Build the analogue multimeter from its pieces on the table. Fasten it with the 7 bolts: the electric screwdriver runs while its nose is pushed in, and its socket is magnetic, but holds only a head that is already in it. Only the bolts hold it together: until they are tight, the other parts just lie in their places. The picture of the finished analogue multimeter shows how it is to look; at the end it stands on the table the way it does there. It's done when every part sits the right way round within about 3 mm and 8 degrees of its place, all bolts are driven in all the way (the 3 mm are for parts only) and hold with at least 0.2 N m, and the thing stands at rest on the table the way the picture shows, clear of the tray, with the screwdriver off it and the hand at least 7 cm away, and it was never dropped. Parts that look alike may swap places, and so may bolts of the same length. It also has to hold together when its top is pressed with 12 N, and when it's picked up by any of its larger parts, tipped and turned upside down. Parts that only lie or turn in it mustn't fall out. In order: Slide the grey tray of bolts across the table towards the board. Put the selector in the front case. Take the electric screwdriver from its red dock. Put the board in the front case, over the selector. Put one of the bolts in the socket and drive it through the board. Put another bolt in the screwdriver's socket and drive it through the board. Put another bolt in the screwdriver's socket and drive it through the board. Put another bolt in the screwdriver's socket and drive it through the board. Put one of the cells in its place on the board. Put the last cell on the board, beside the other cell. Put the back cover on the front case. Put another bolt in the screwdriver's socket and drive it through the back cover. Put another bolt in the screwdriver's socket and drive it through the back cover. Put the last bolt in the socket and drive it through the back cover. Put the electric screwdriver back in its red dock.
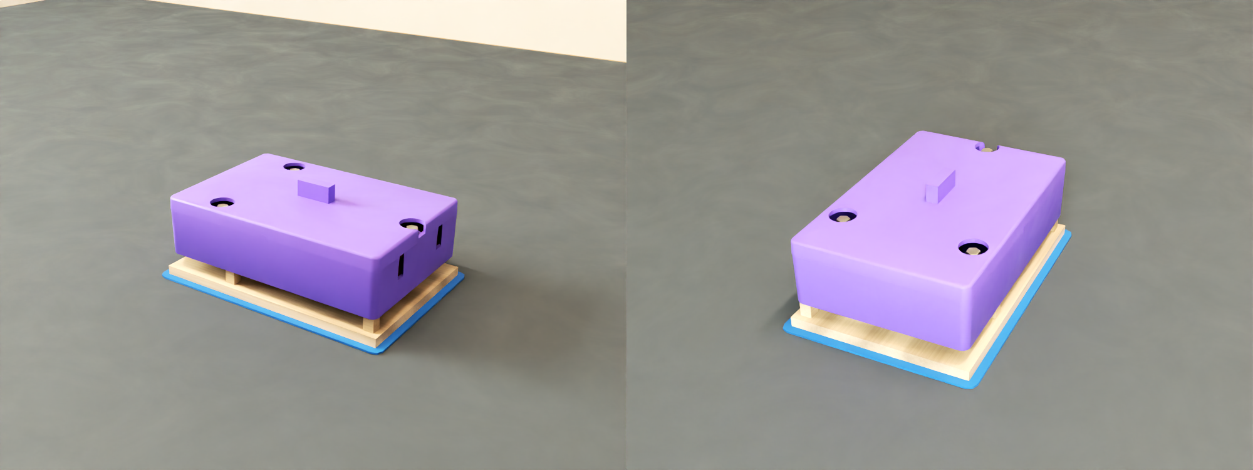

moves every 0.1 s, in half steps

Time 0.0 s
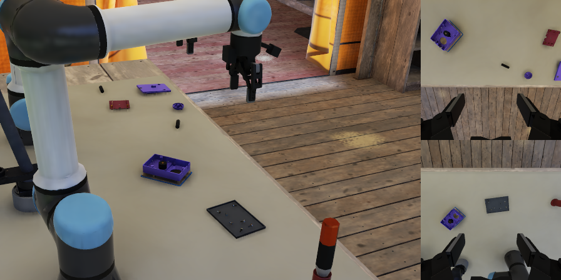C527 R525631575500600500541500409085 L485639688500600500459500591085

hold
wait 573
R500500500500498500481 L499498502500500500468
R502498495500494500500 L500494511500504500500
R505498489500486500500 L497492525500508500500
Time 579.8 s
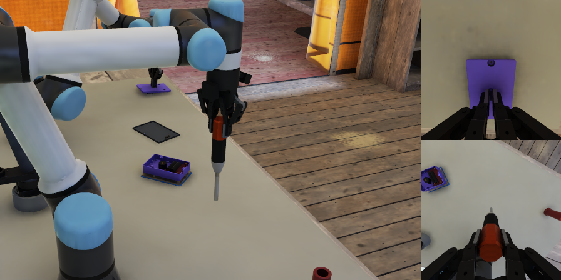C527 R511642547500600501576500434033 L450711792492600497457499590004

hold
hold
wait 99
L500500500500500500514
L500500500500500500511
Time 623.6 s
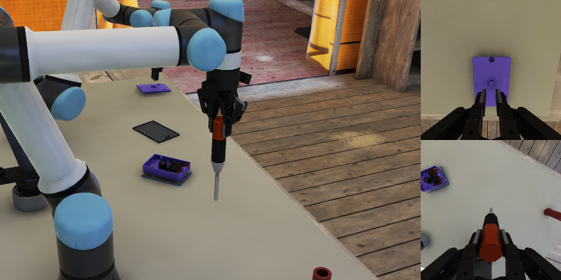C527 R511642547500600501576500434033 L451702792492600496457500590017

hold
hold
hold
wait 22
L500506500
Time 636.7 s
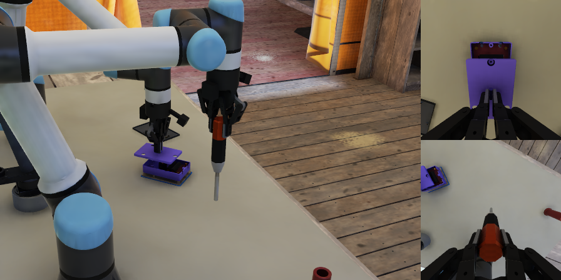C527 R511642546500600501575500434033 L469696623501600500462501407004

hold
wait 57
L503500499
L505502498
L508506497
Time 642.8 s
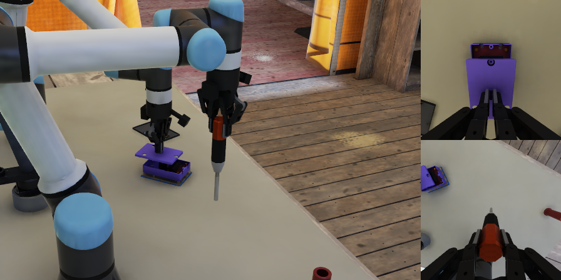C527 R511642547500600501576500434033 L470697623500600500462501407004

L509506495
L509504495
L509504495498500499500
L509506495
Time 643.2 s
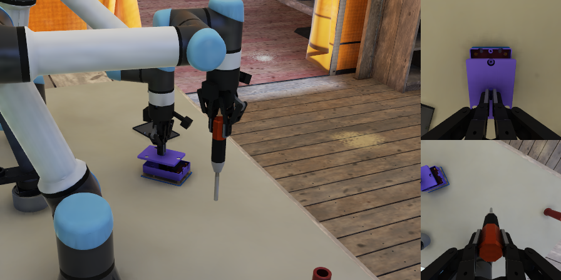C527 R511642547500600501576500434033 L471698622501600500462500407004

L510504498
L510502498
L511504496
L511506496
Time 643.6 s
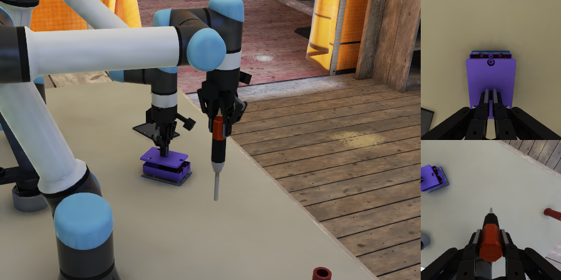C527 R511642547500600501576500434033 L474699621501600500462500407004

L511504496
L509504495
L505506498
L500510500
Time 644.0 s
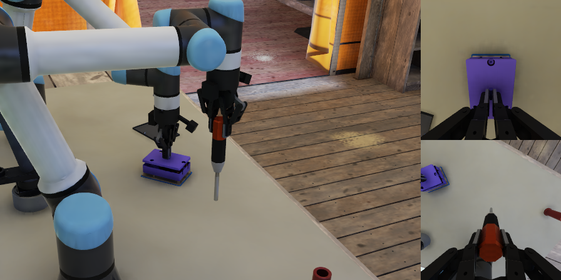C527 R511642547500600501576500434033 L475700621501600500462500407004

L500510500
L500508500
L500506500
L500506500
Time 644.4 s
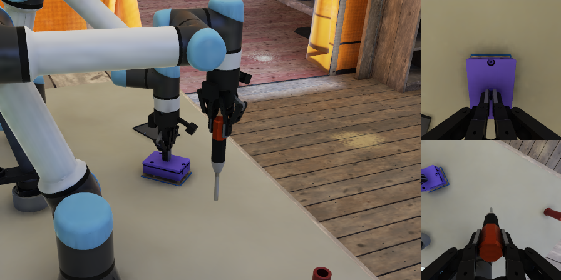C527 R511642547500600501576500434033 L475702621501600500462500407004

L500506500
hold
L500502500
L500504500
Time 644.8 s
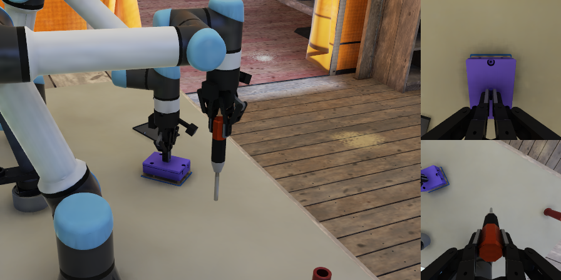C527 R511642547500600501576500434033 L475702621500600500462500407004

L500500500
hold
hold
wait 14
L502500501
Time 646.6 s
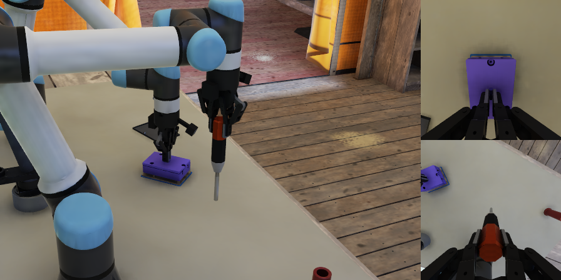C527 R511642547500600501576500434033 L475702621501600500462500407004

L504502502
L501502503
hold
L498502504
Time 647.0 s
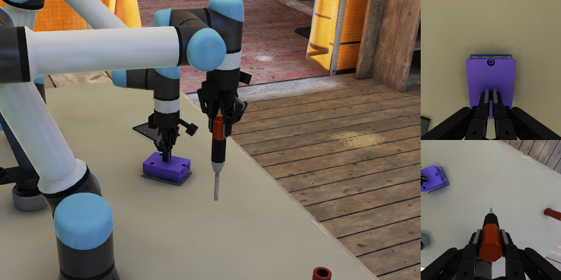C527 R511642547500600501576500434033 L475703621501600499462500407004

hold
L497504501
L497502501
hold
L498502499
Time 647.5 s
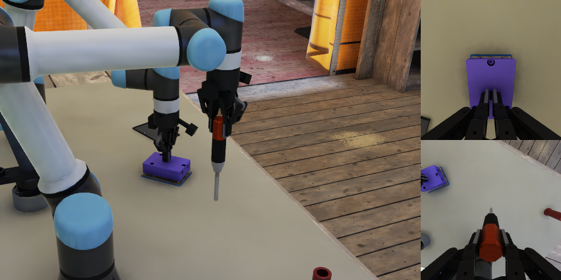C527 R511642547500600501576500434033 L475703621501600499462500407004

L498504499
L499504497
hold
L501502498
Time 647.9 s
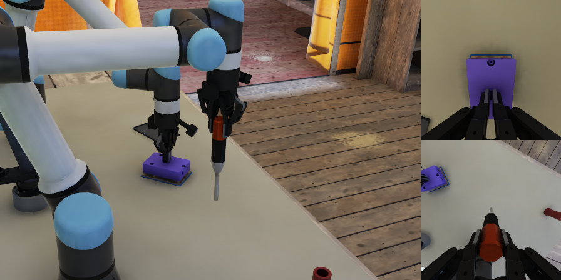C527 R511642547500600501576500434033 L475703621500600500462500407004

hold
L502502501
hold
L501500503
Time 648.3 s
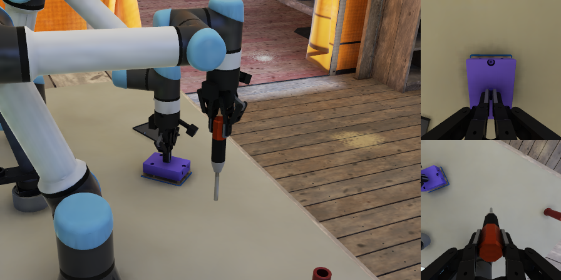C527 R511642547500600501576500434033 L475703621500600500462500407004

hold
L499502502
L498502499500500500500
hold
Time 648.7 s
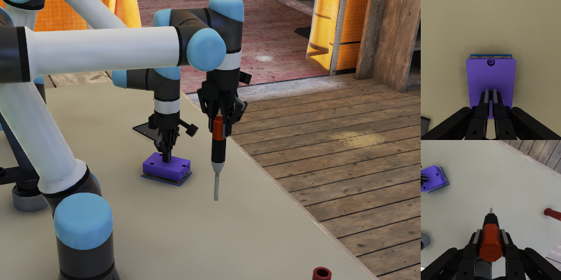C527 R511642547500600501576500434033 L475703621500600500462500407004

L500502500
hold
hold
hold
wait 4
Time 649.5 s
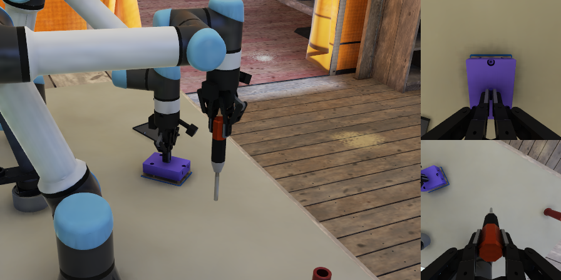C527 R511642547500600501576500434033 L475703621500600500462500407004

hold
hold
hold
hold
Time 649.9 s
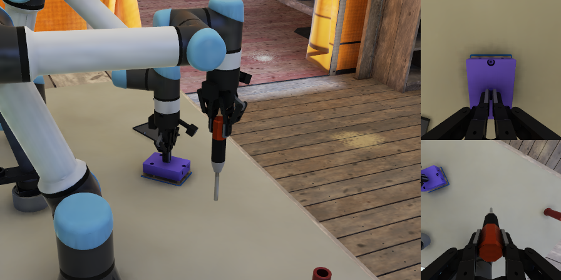C527 R511642547500600501576500434033 L475703621501600500462500407004

hold
hold
hold
hold
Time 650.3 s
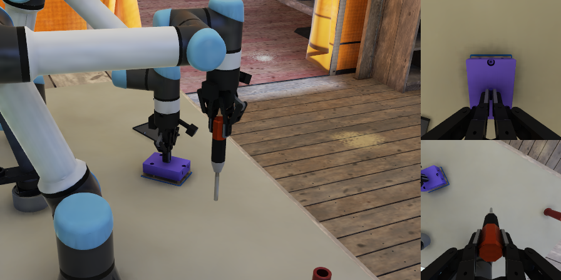C527 R511642547500600501576500434033 L475703621501600500462500407004

hold
hold
hold
hold
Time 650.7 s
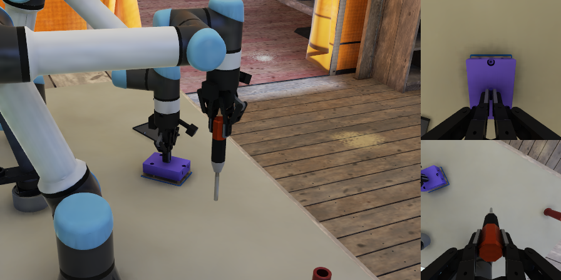C527 R511642547500600501576500434033 L475703621501600500462500407004

hold
hold
hold
hold
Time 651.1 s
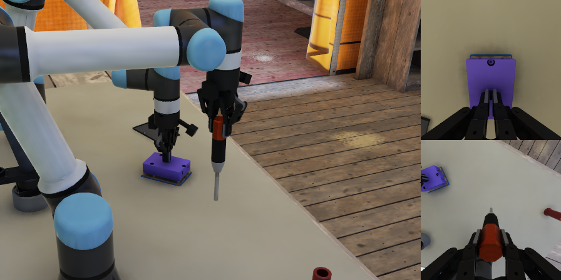C527 R511642547500600501576500434033 L475703621501600500462500407004

hold
hold
hold
hold
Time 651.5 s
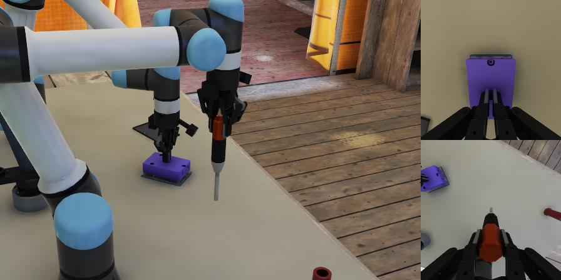C527 R511642547500600501576500434033 L475703621501600500462500407004

hold
hold
hold
hold
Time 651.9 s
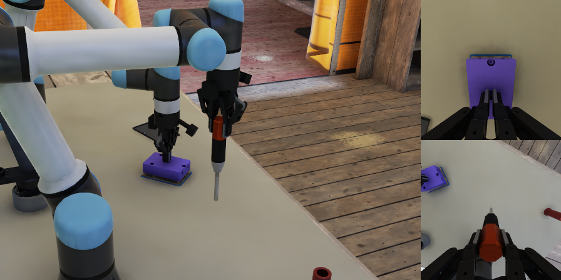C527 R511642547500600501576500434033 L475703621501600500462500407004

hold
hold
hold
hold
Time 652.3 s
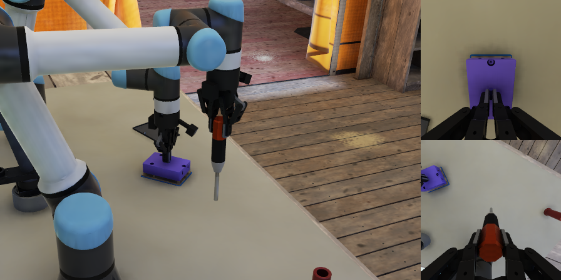C527 R511642547500600501576500434033 L475703621501600500462500407004

hold
hold
hold
hold
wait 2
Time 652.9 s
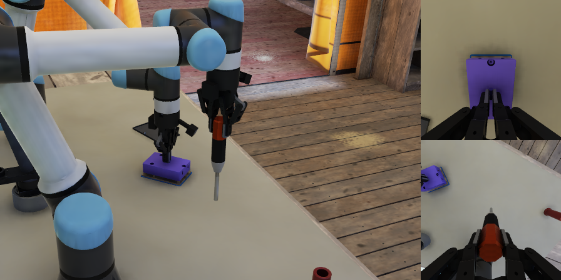C527 R511642547500600501576500434033 L475703621501600500462500407004

hold
hold
hold
hold
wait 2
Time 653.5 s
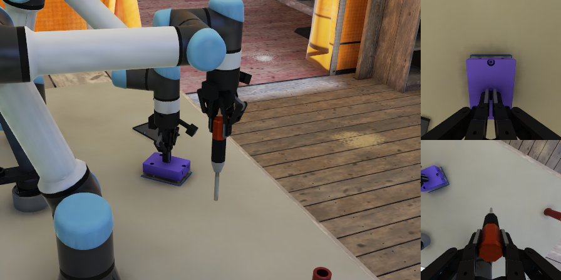C527 R511642547500600501576500434033 L475703621501600500462500407004

hold
hold
hold
hold
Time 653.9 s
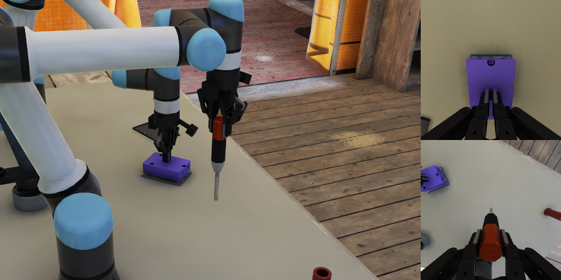C527 R511642547500600501576500434033 L475703621501600500462500407004

hold
hold
hold
hold
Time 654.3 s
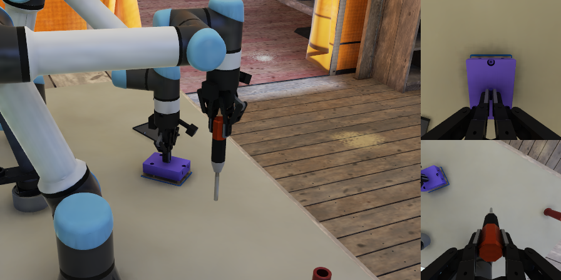C527 R511642547500600501576500434033 L475703621501600500462500407004

hold
hold
hold
hold
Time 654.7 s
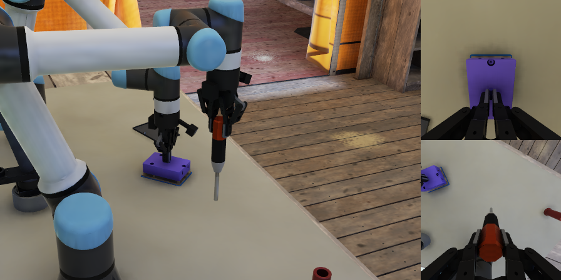C527 R511642547500600501576500434033 L475703621501600500462500407004

hold
hold
hold
hold
hold
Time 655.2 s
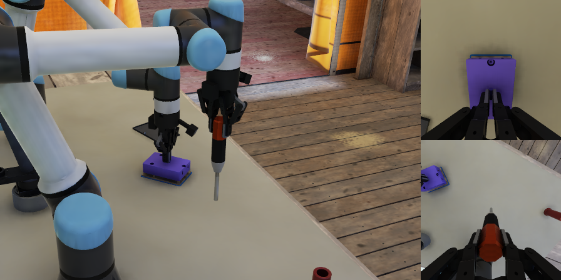C527 R511642547500600501576500434033 L475703621501600500462500407004

hold
hold
hold
hold
L500502500500500500514
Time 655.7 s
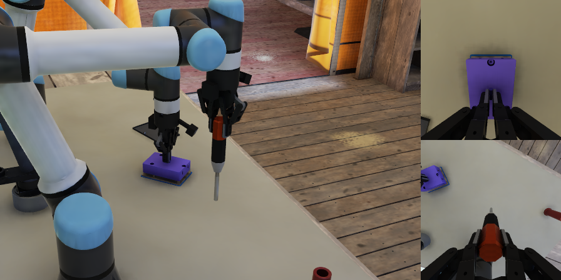C527 R511642547500600501576500434033 L475703621501600500462500407004

L500502500500500500509
hold
hold
L500490500
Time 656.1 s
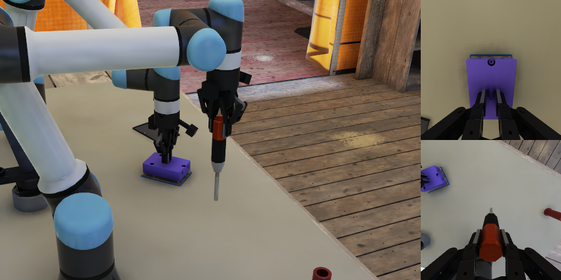C527 R511642547500600501576500434033 L475703621501600500462500407015

L500470500
L496454518500504500500
L484452550499510502500
L475462576499514502496
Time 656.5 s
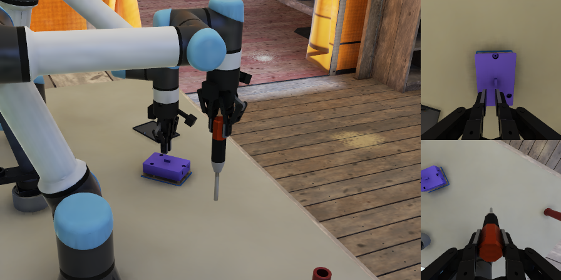C527 R511642547500600501576501434033 L474695626500600499459500409015

L467484588502516501500
L461500597502516501500
L460506598502516501500
L460510598502518501500
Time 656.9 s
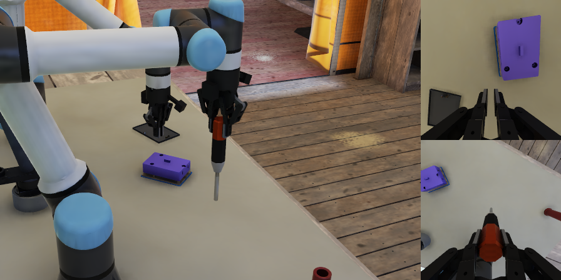C527 R511642546500600501575501434033 L466693646501600499449500414011

L462512604502518501500
L464512604502516501500
L463512602502516501500
L462516599502516501500
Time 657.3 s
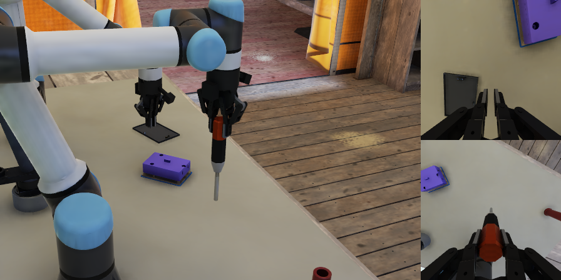C527 R511642547500600501576501434033 L458696668501600499438500422011

L464522596502516501500
L468530586502516501500
L473538571502514501500
L480540550502512501500
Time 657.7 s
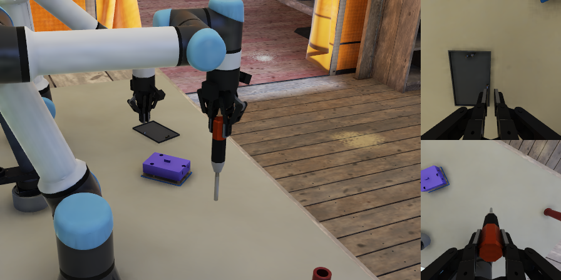C527 R511642547500600501576501434033 L451702686501600499429500429011

L490536528502508501500
L497524512
L498512504502502501500
hold
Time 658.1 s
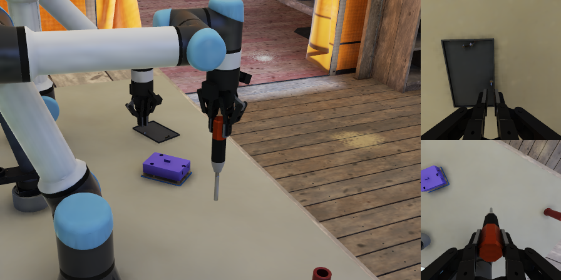C527 R511642547500600501576500434033 L450707690500600499427500432011

hold
hold
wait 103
L501506498
L502510496
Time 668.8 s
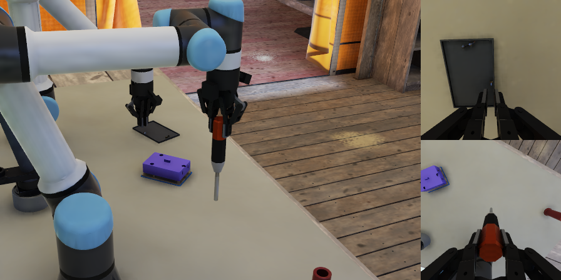C527 R511642547500600501576500434033 L450708690500600499426500432011

L502512496
L503510499
L503510497500498500500
L504510495
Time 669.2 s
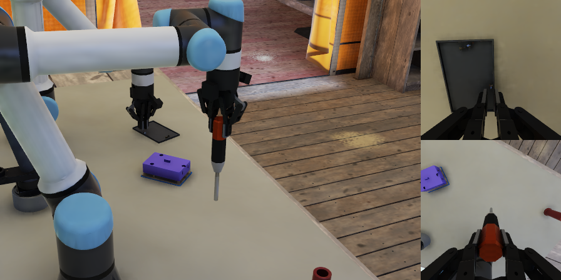C527 R511642547500600501576500434033 L450710690500600499427500432011

L503510497
L503508499
L501508498
L500506500
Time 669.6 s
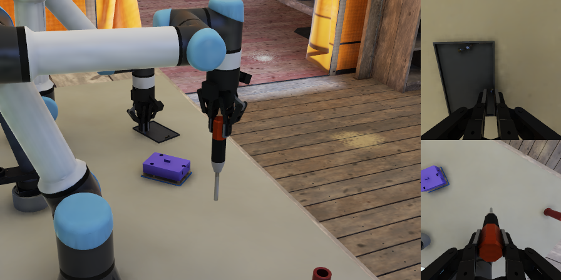C527 R511642547500600501576500434033 L451712689500600499427500432011

L500504500
L500504500
L500504500
L499504502
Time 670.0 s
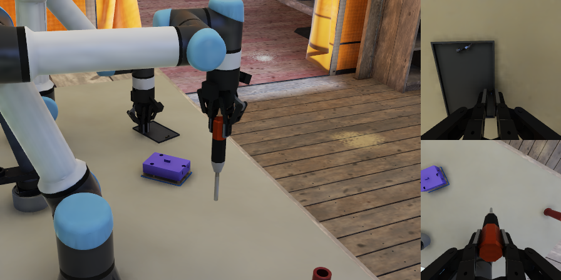C527 R511642547500600501576500434033 L451713689500600499427500432011

L500500500
hold
hold
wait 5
L500500500500500500496
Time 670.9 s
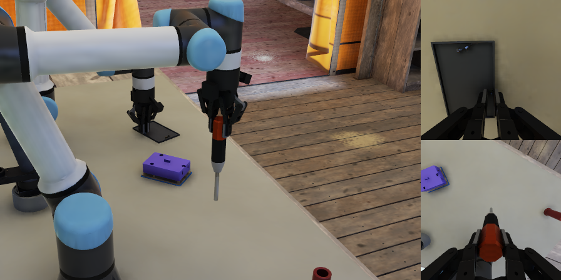C527 R511642547500600501576500434033 L451713689500600499427500432011

hold
L499500502
L499502502500500500497
hold
